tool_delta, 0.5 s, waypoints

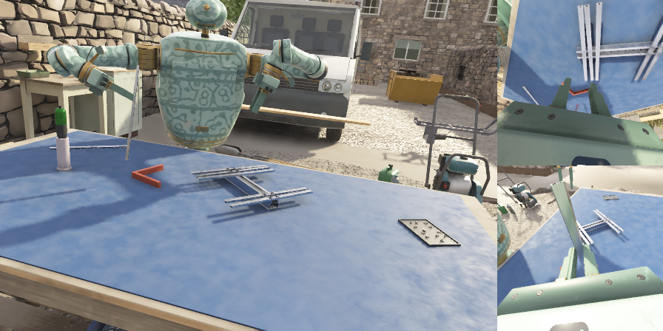R -356 182 1158, 90 43 9, 19 -18 -97, 14. L 38 201 1259, -36 93 -6, 20 2 -98, 34. Base. Camera 457, 3 31 95, 100 -9 0

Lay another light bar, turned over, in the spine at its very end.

R570499637501565516486 L485511504499493498500 B500500500
